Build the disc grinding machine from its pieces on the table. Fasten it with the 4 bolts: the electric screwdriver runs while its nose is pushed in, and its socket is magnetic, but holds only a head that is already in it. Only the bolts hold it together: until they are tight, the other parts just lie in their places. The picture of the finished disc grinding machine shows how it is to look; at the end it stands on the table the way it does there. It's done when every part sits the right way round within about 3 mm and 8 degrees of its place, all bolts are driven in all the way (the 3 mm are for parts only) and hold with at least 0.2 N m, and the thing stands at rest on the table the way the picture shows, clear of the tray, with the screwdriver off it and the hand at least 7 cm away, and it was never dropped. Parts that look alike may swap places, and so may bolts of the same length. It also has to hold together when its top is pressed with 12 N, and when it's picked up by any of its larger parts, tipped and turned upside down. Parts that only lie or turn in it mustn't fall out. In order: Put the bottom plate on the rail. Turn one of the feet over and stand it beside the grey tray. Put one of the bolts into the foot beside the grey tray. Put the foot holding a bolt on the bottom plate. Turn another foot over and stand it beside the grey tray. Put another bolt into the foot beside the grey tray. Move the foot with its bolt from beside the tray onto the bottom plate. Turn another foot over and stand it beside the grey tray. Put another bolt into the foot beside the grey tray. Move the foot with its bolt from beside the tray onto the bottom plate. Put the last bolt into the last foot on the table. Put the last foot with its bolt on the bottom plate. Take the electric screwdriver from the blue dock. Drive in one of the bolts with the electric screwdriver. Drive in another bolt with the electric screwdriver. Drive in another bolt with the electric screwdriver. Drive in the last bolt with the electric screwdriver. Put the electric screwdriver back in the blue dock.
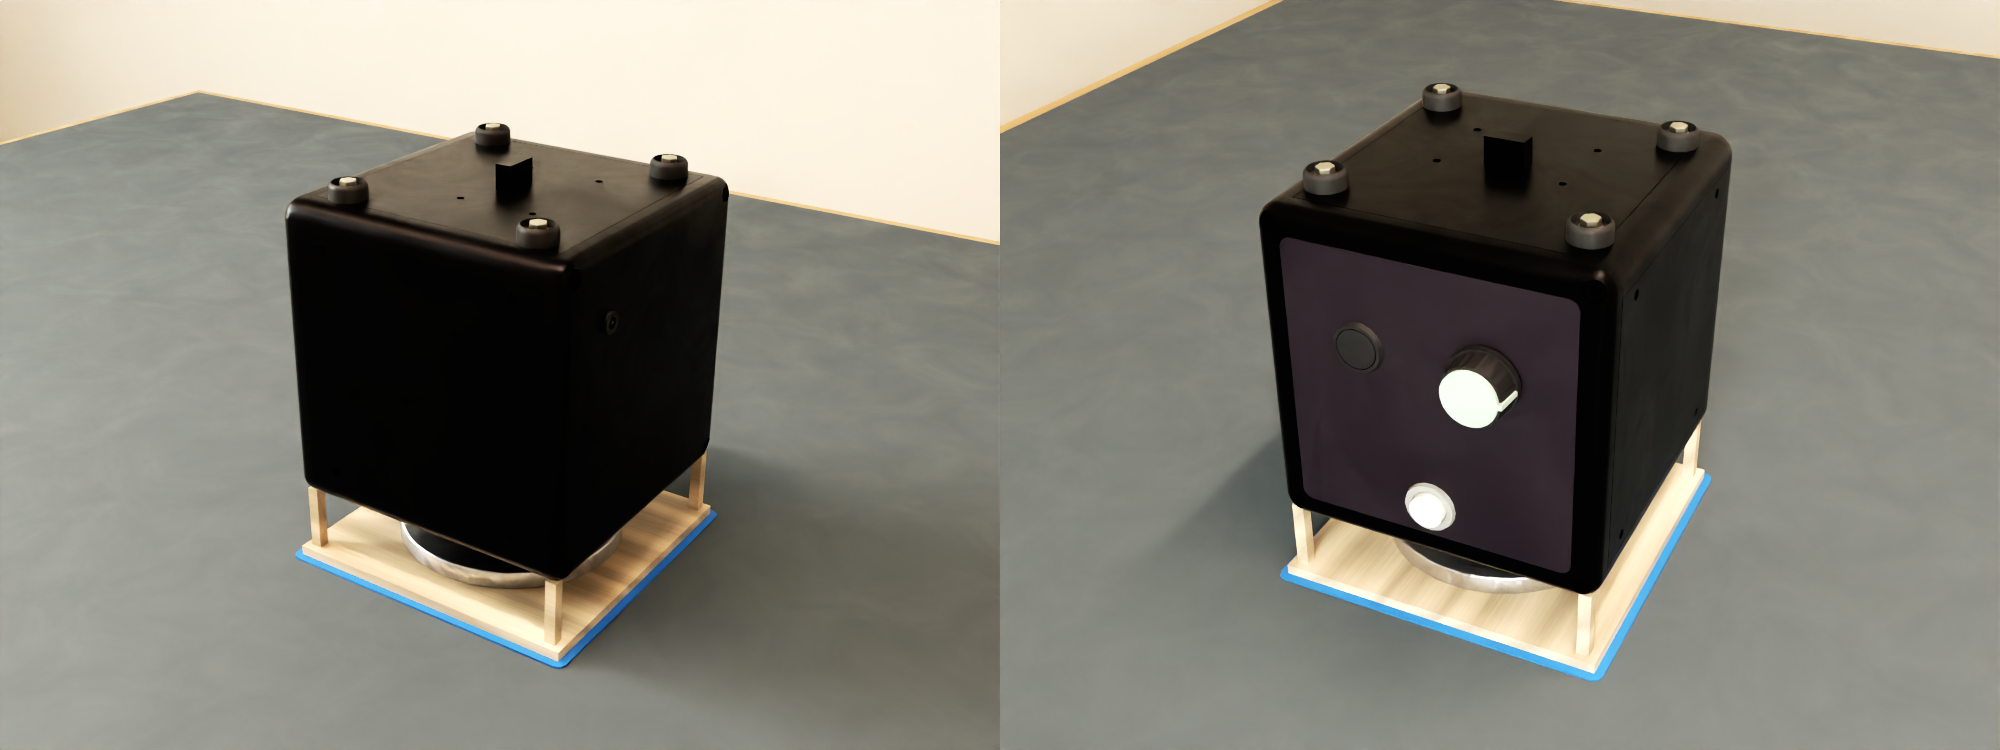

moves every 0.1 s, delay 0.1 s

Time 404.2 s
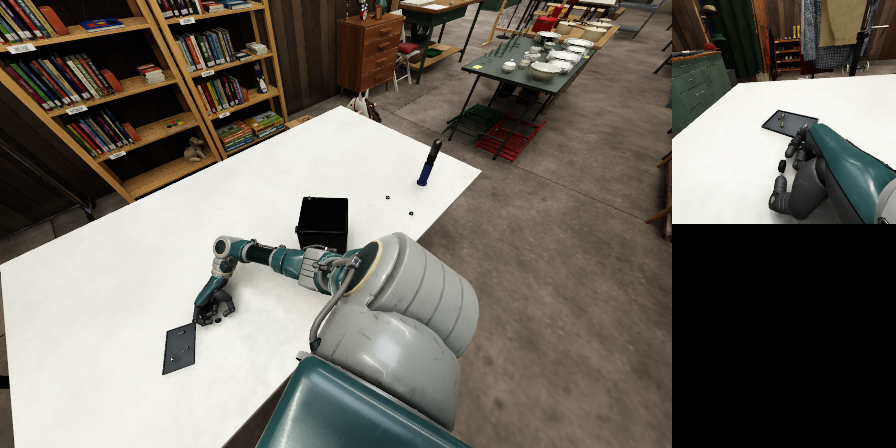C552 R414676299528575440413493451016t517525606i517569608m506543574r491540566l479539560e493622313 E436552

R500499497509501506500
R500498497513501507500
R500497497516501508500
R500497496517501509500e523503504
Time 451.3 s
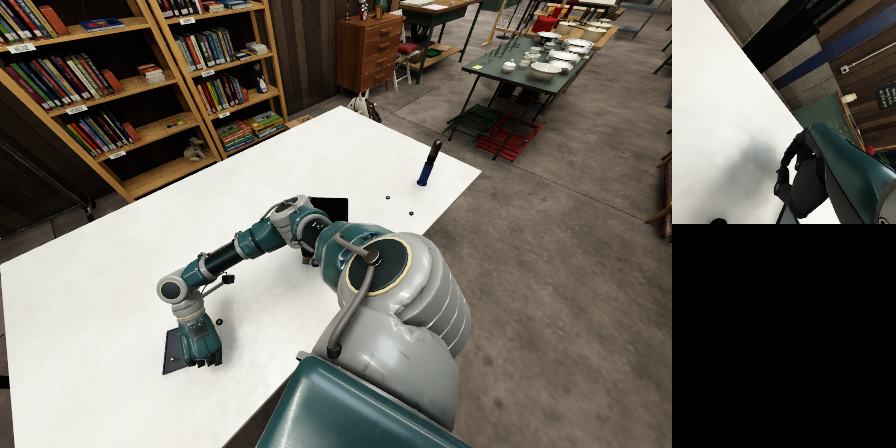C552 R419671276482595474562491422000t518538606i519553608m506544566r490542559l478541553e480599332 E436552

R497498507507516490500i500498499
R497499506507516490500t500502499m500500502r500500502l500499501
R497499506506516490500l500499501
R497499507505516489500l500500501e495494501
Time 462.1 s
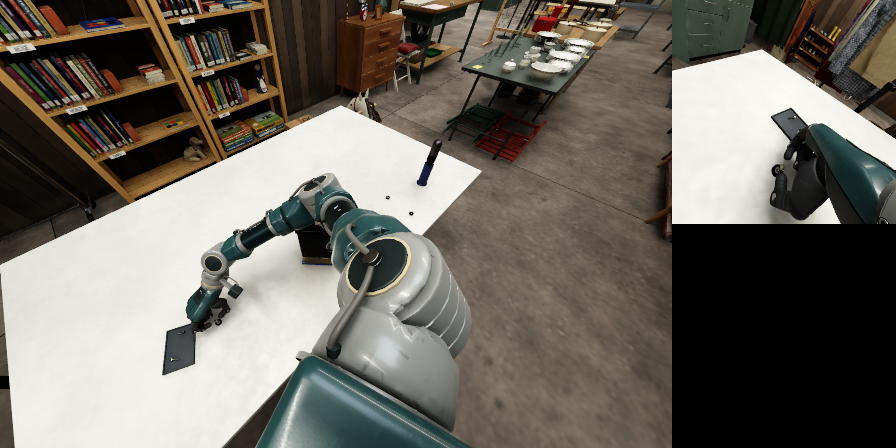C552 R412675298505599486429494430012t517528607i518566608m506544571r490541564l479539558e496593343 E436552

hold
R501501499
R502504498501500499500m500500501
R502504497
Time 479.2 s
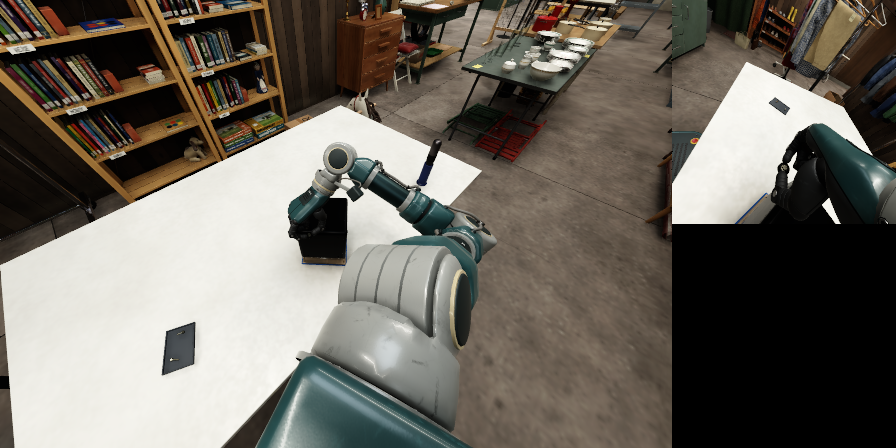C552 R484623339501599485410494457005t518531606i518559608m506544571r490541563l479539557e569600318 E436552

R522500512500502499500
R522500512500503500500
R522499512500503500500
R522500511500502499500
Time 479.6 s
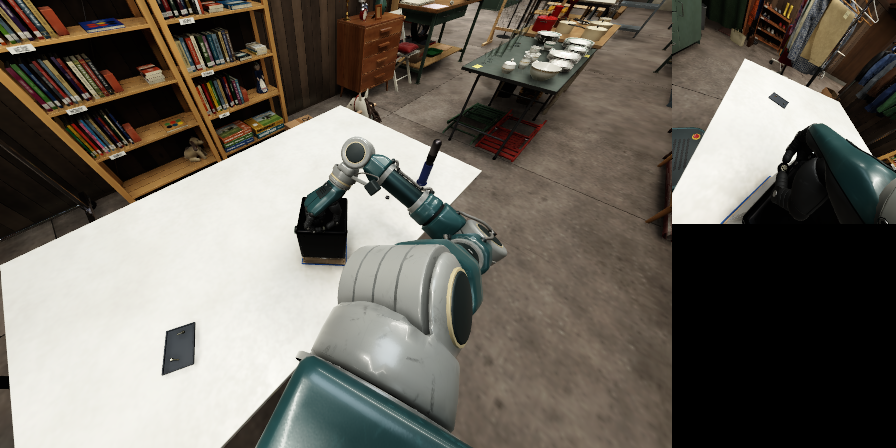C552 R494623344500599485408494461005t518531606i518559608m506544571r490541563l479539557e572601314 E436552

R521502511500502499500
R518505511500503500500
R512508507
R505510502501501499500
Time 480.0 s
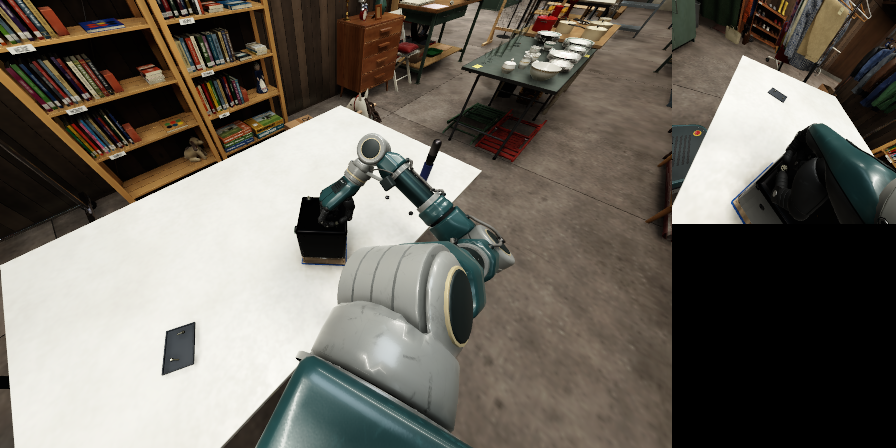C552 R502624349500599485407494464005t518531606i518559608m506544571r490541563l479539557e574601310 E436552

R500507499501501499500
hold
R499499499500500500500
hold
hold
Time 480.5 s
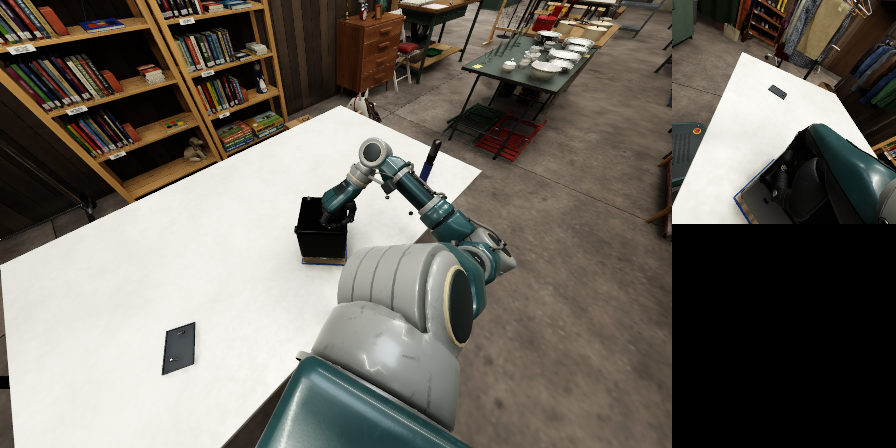C552 R503627350500599485407495465005t518531606i518559608m506544571r490541563l479539557e575601309 E436552

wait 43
R500501499
R500502499
R500503499
R500504499
R500505499
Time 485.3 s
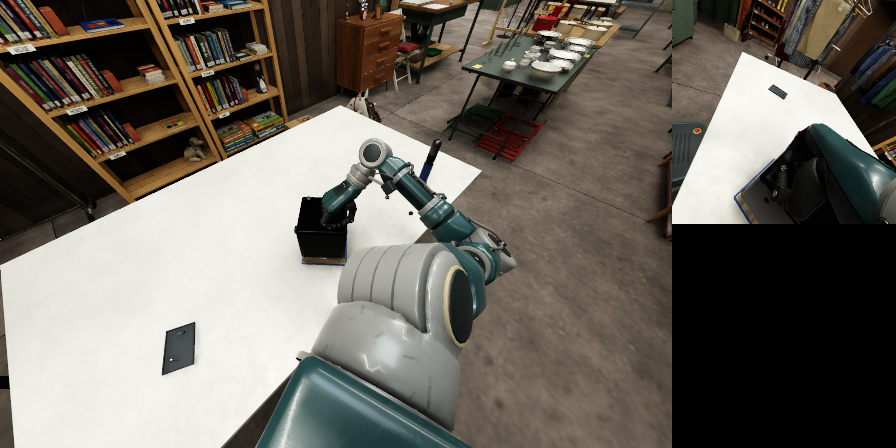C552 R503627350500599485407495465005t518531606i518559608m506544571r490541563l479539557e575602309 E436552

R500506500
R499506500
R499505500
R499503500
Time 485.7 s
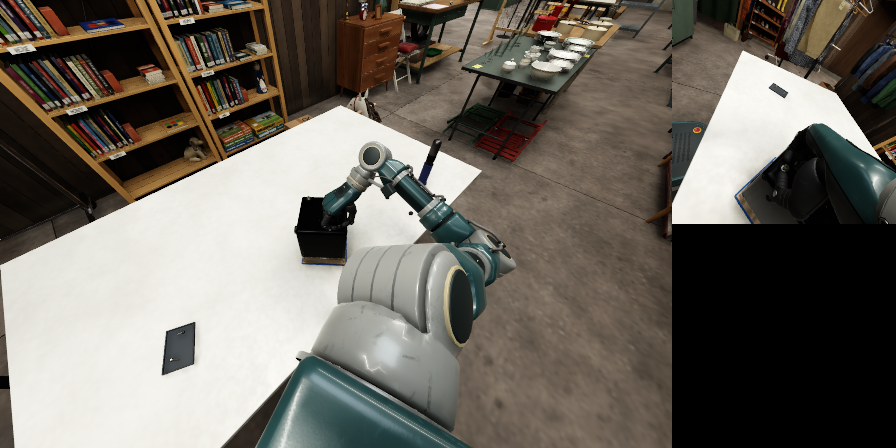C552 R503630350500599485407495465005t518531606i518559608m506544571r490541563l479539557e574602308 E436552

R499501500
hold
hold
hold
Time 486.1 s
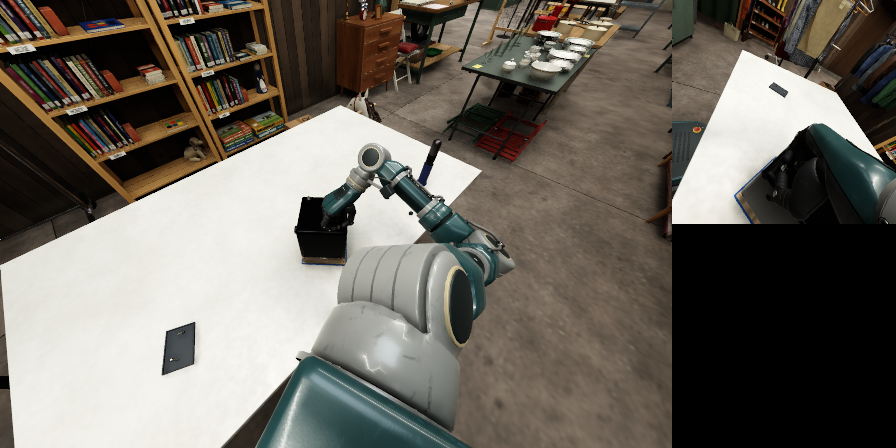C552 R503631350500599485407495465005t518531606i518559608m506544571r490541563l479539557e574602308 E436552

R500499498
hold
hold
hold
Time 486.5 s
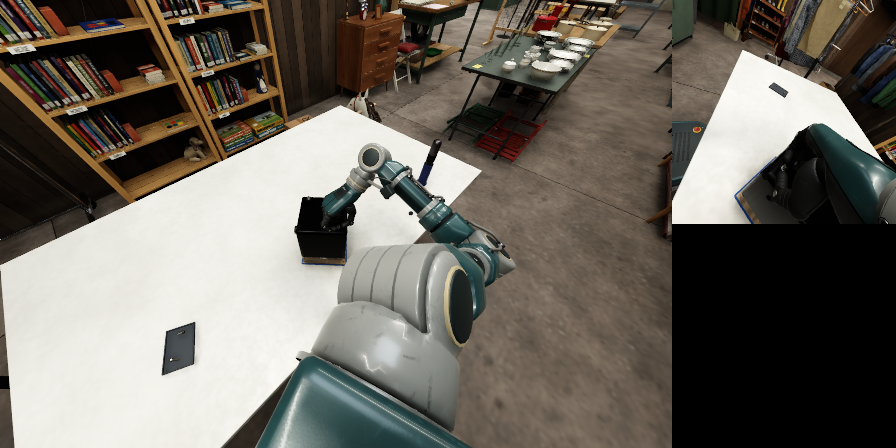C552 R503631350500599485407495465005t518531606i518559608m506544571r490541563l479539557e574602308 E436552

hold
hold
hold
hold
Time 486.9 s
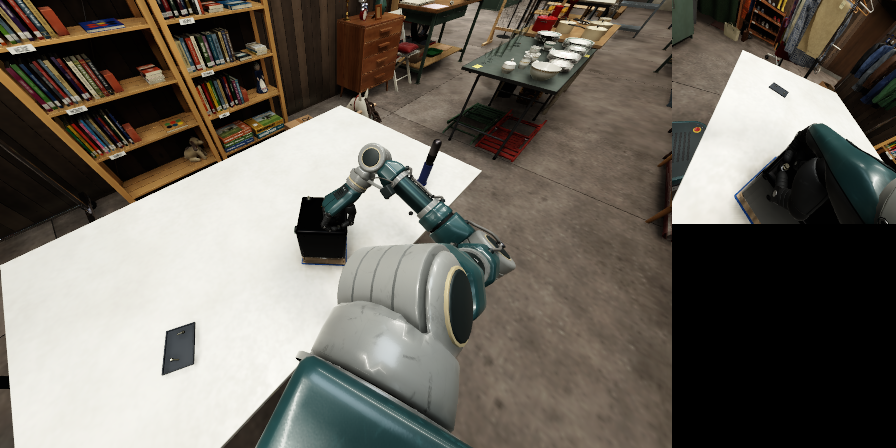C552 R503631350500599485407495465005t518531606i518559608m506544571r490541563l479539557e574602308 E436552

hold
hold
hold
hold
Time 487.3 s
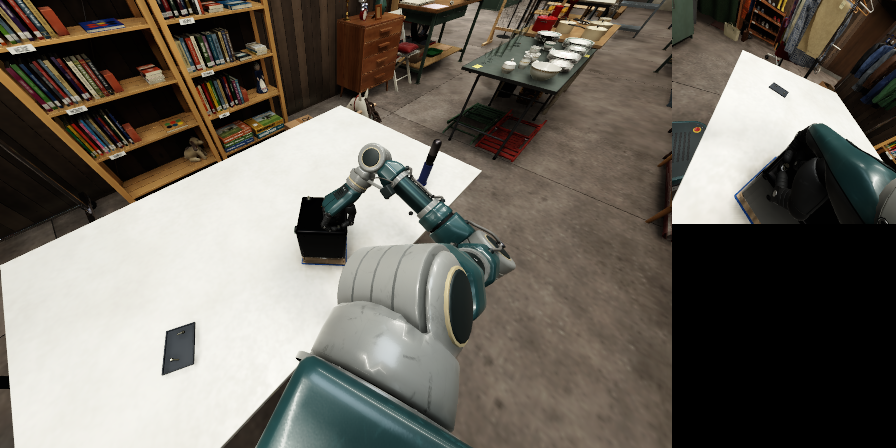C552 R503631350500599485407495465005t518531606i518559608m506544571r490541563l479539557e574602308 E436552

hold
hold
hold
hold
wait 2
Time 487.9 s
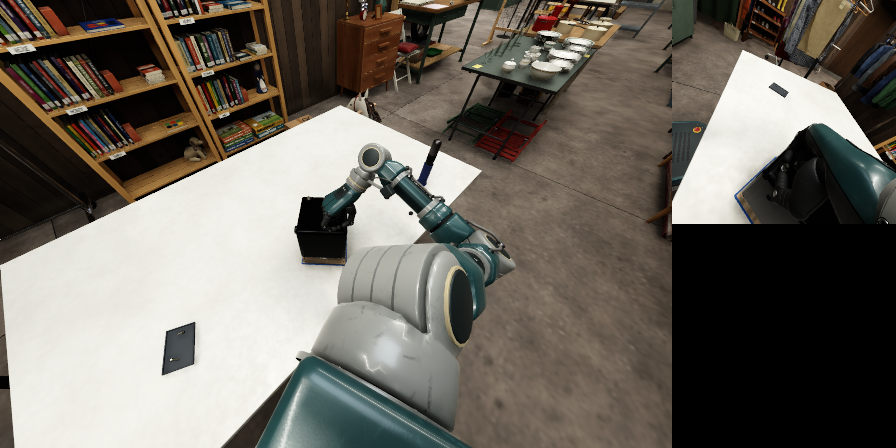C552 R503631350500599485407495465005t518531606i518559608m506544571r490541563l479539557e574602308 E436552

hold
hold
hold
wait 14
Ri500499500
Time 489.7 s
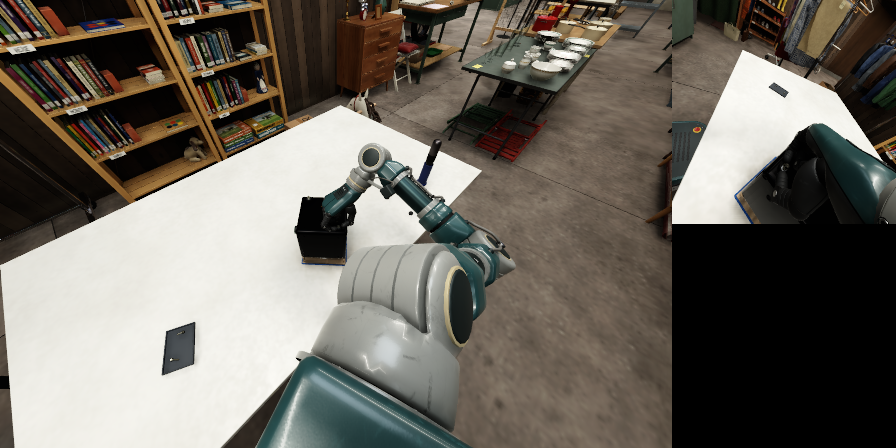C552 R503631350500599485407495465005t518531606i518559608m506544571r490541563l479539557e574602308 E436552

Rt500499500i500501500
hold
Rt500498500i500502500
Rt500497500i500503500
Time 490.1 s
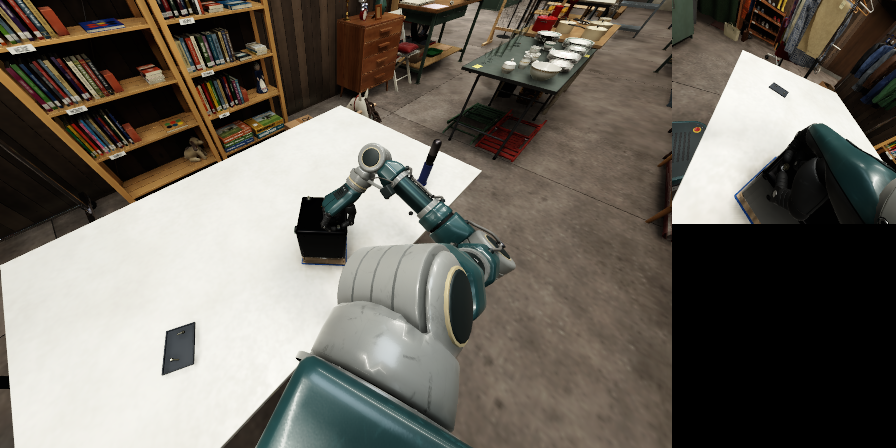C552 R503631350500599485407495465006t518530606i518560609m506544571r490541563l479539557e574602308 E436552

Rt499495500i499508499m500500502r500500502l500500501
Rt500497500i499506499l500500502
Rm500500503r500500502
Rr500500502
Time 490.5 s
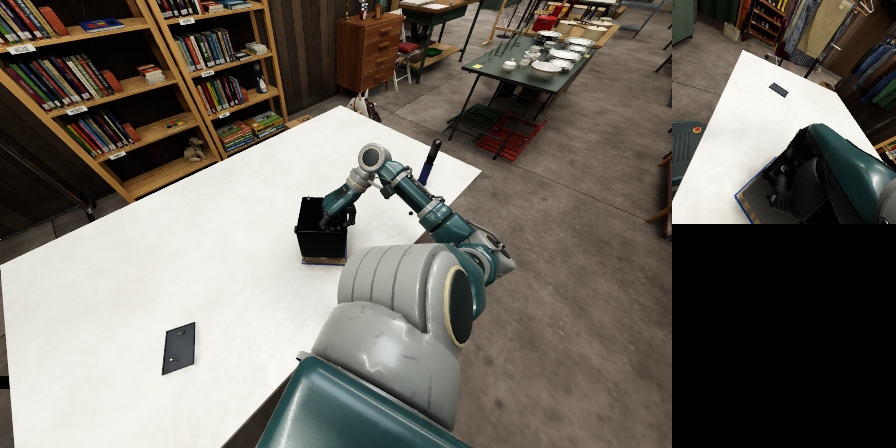C552 R503631350500599485407495465014t517526606i517567608m506544572r490541564l479539558e574602308 E436552

hold
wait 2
R500497499
R500492499
R499488499
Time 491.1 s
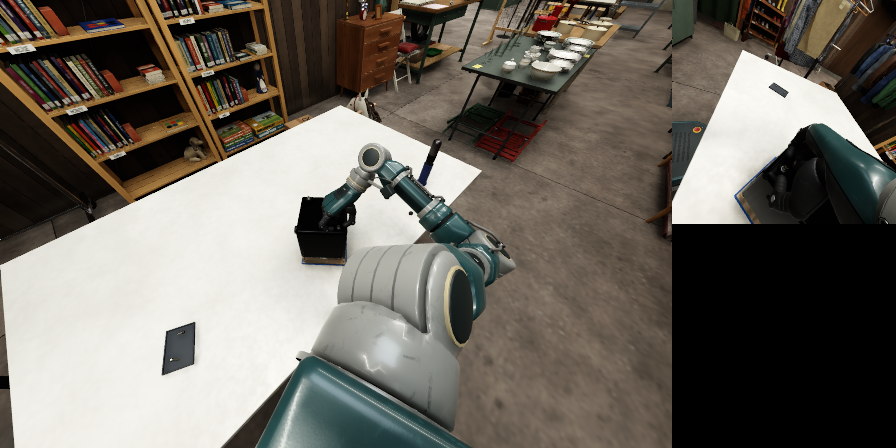C552 R503630350500599485407495465014t518526606i517567608m506544574r490541566l479539559e574602308 E436552

R499487499
R499490499
R500493499
R500496499
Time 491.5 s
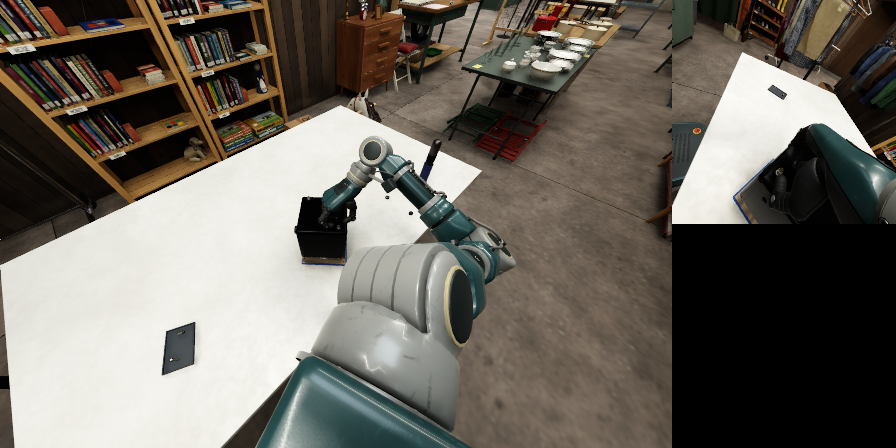C552 R503626350500599485407495465014t518526606i517567608m506544574r490541566l479539559e574601309 E436552

hold
hold
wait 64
R500496500500501500500t500498500i500502500
R503488502502505501500
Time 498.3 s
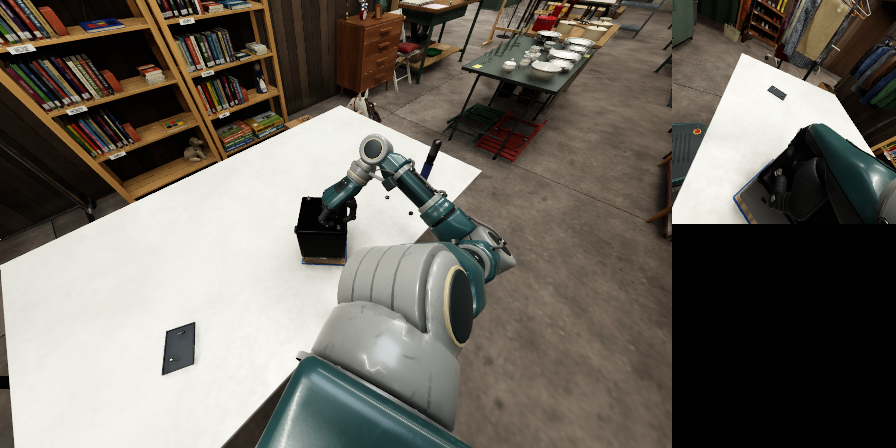C552 R503625350500599485407495465014t518526606i517567608m506544574r490541566l479539559e574601310 E436552

R508478505504509501500
R515470508506513501500t499500500
R521467512507516502500
R525471515507517502500
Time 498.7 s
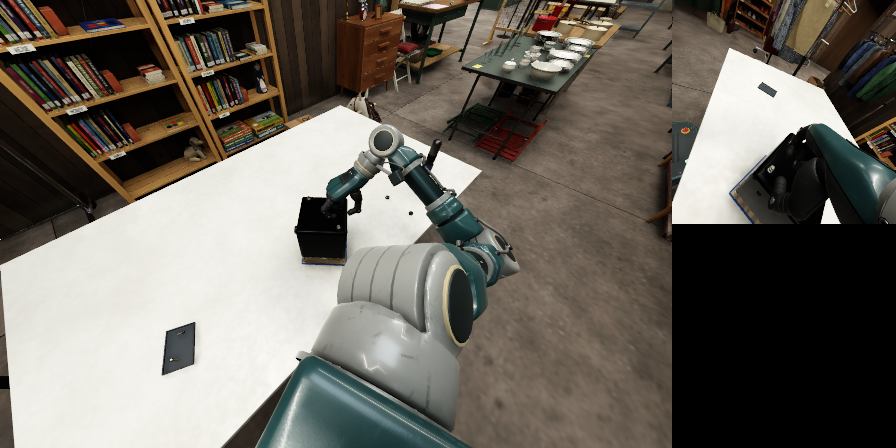C552 R506616353497600491403495476017t517524606i517569608m506544574r490541566l479539559e576601307 E436552

R527475518508517501500
R530480520508518500500
R533484522508518499500
R535488524508518499500
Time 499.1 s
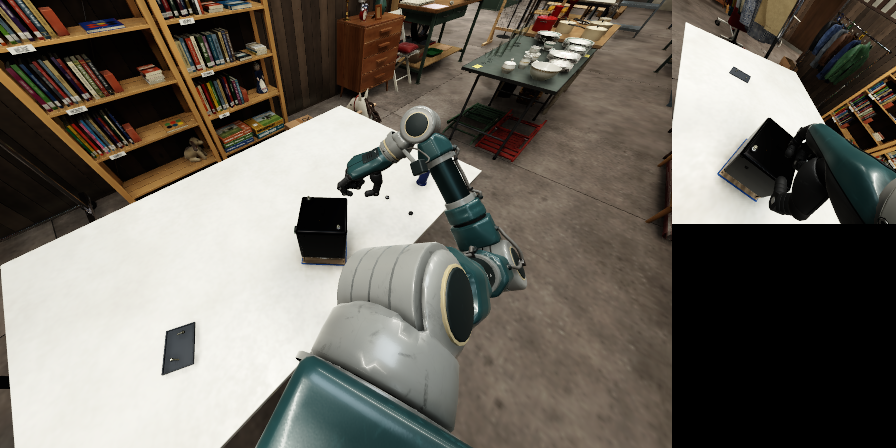C552 R518606361494600503400494501017t517524606i517569608m506544574r490541566l479539559e578601303 E436552

R536490525508517499500
R537493526508517498500
R538496527508518497500
R539497527507518497500
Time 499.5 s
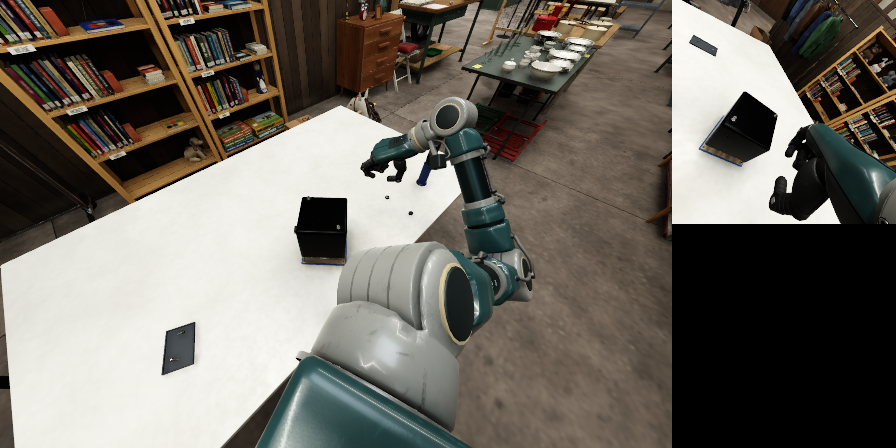C552 R534601372498599515404494526017t517524606i517569608m506544574r490541566l479539559e580601299 E436552

R539498527507518497500e505495496
R539499528508518496500
R540500528508518495500
R539501528507517495500
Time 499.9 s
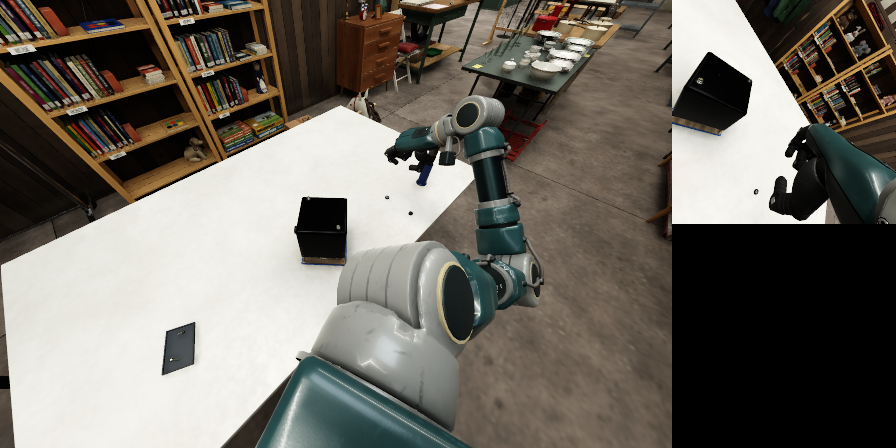C552 R551601384507597525414494550017t517524606i517569608m506544574r490541566l479539559e582600297 E436552

R538503528507517494500
R535505526506518494500
R532508523506518494500
R527511521506518493500
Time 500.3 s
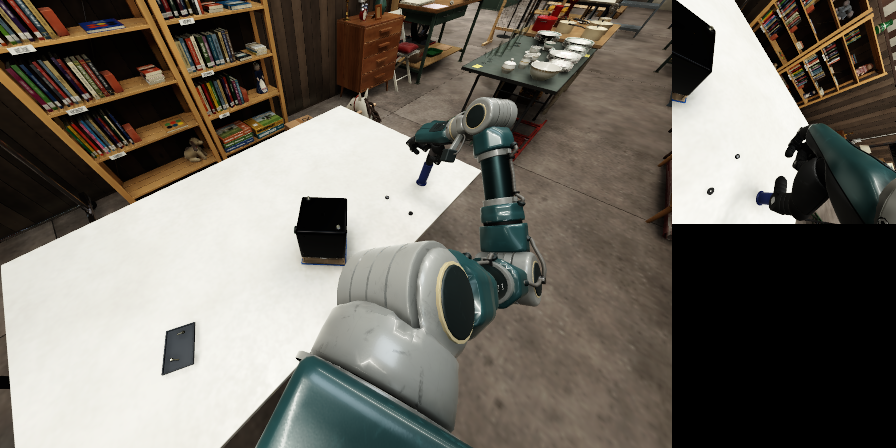C552 R569602396521593530429494570017t517524606i517569608m506544574r490541566l479539559e582599298 E436552

R524515519506518493500
R520518516505518493500
R516522513505517492500
R511526511504517492500
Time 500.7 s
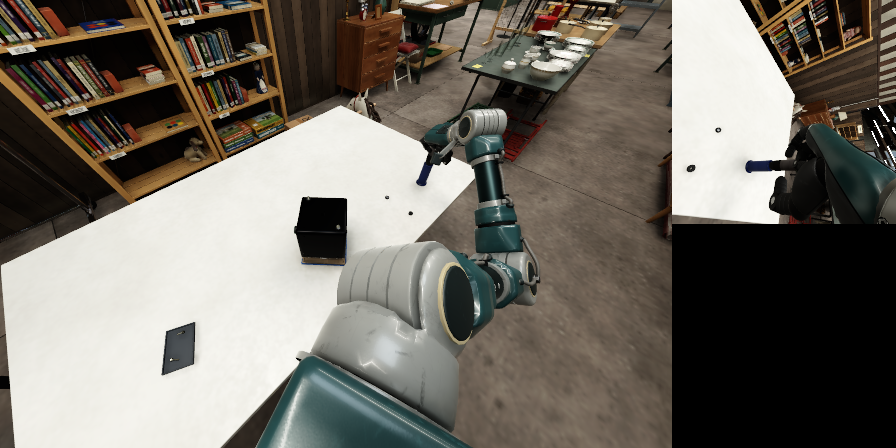C552 R580607404535589529446494584017t517524606i517569608m506544574r490541566l479539559e580601298 E436552

R507531508504518492500
R504535506503518492500
R501539503503518492500
R497542501502517492500
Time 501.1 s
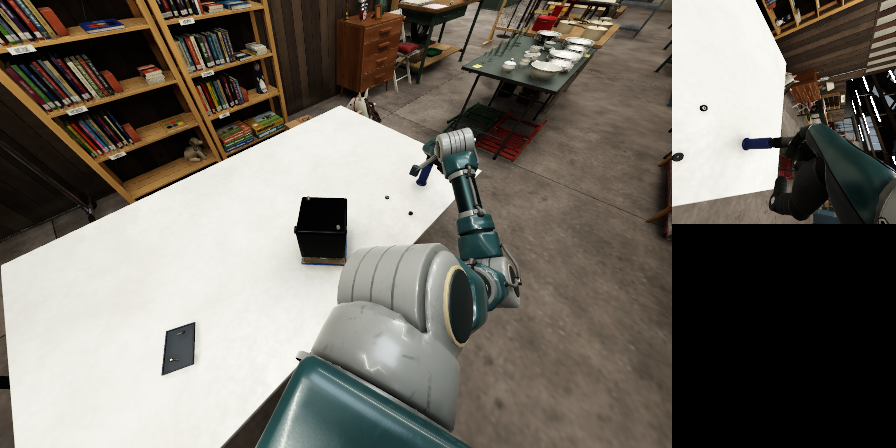C552 R586618407551583522469494595017t517524606i517569608m506544574r490541566l479539559e575607298 E436552

R493545498501517491500
R490548496501518491500
R489550495501518492500
R489550496500517492500
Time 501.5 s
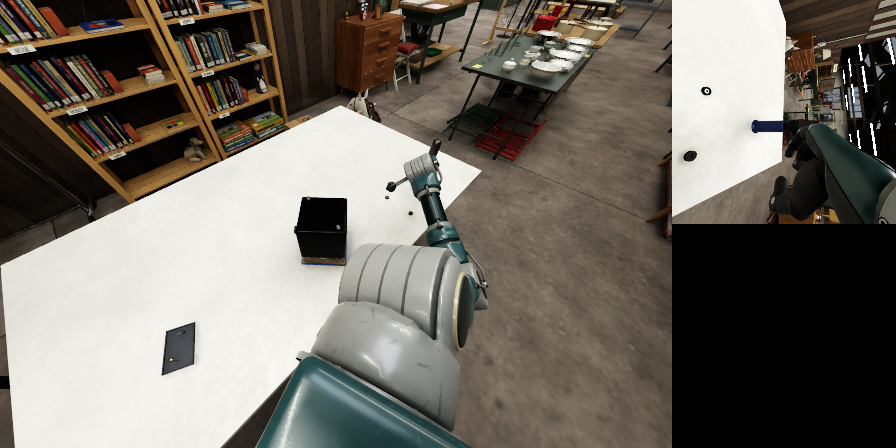C552 R586639407566575507497494600017t517524606i517569608m506544574r490541566l479539559e564617298 E436552

R490548495499517492500
R491546495499516492500
R492541495499515493500
R494533496499512494500
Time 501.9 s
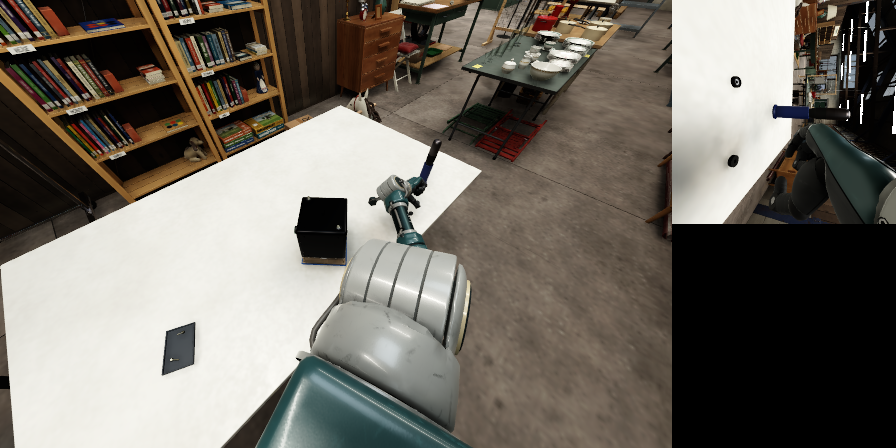C552 R583657405572568491519493598017t517524606i517569608m506544574r490541566l479539559e550624303 E436552

R496525497499509495500
R497518497499506497500
R498510498500504499500
R500504499500502499500
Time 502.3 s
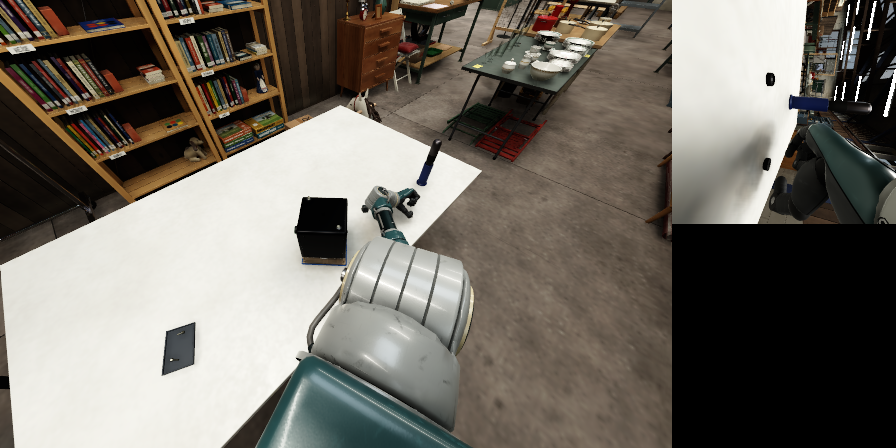C552 R581671403575562477535493594017t517524606i517569608m506544574r490541566l479539559e542624309 E436552

hold
hold
hold
hold
hold
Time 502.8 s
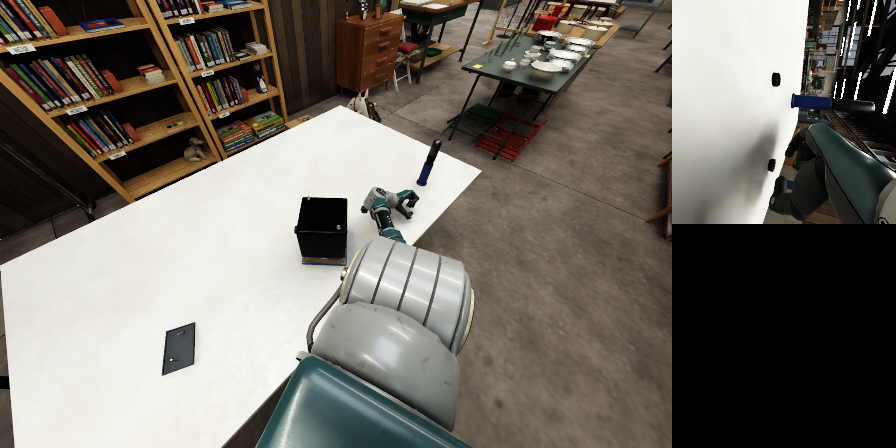C552 R581672403575561476536493593017t517524606i517569608m506544574r490541566l479539559e541623311 E436552

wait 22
R500502499
R501506500
R501508501
R501507500
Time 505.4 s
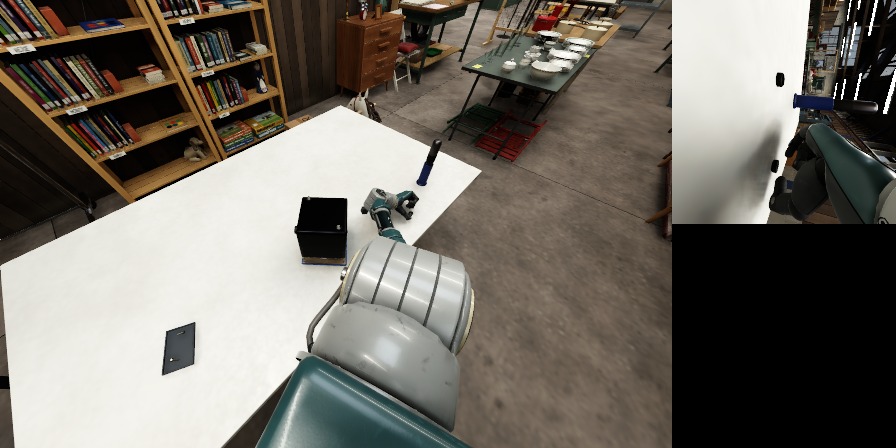C552 R581674403575561476536493593017t517524606i517569608m506544574r490541566l479539559e540623311 E436552

R500505499
R500504499
hold
R500501499
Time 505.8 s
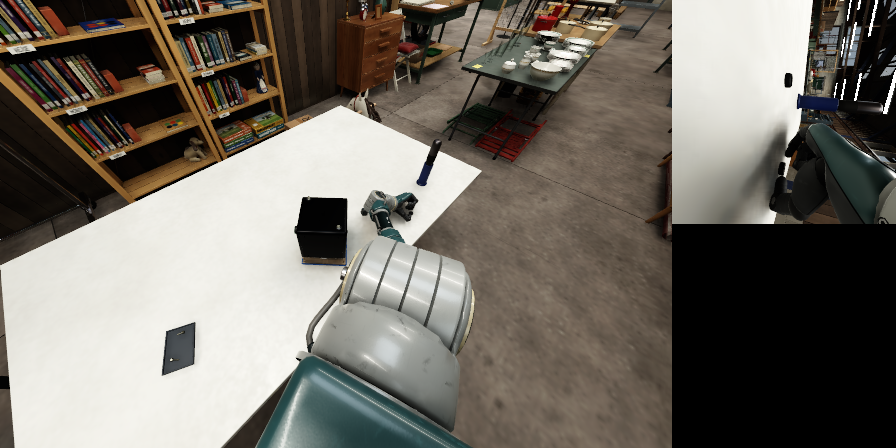C552 R581677403575561476536493593017t516525606i517569608m506544574r490541566l479539559e540623312 E436552

Ri500499500
Rt502505500i500495500
hold
Ri501495500
Ri501495500
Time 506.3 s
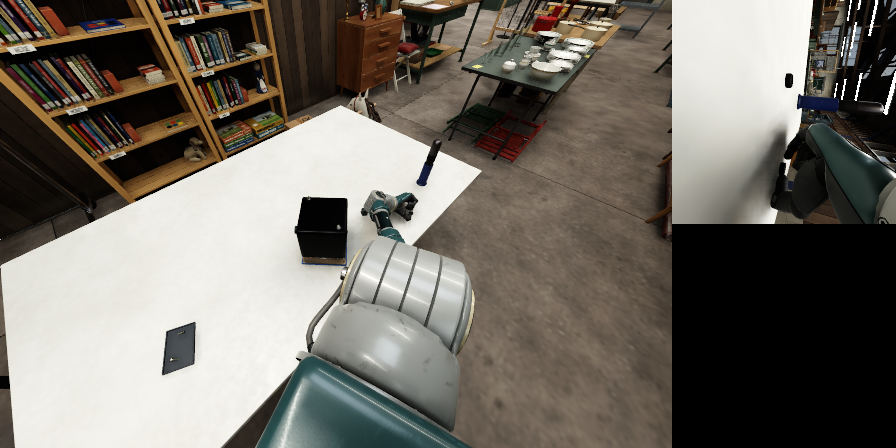C552 R581677404575561475536493593012t516528606i517565608m506544574r490541566l479539559e540623313 E436552

Ri501495500
Rt502502501i501495500
Rt501503501i500495500
Rt501504500i500495500
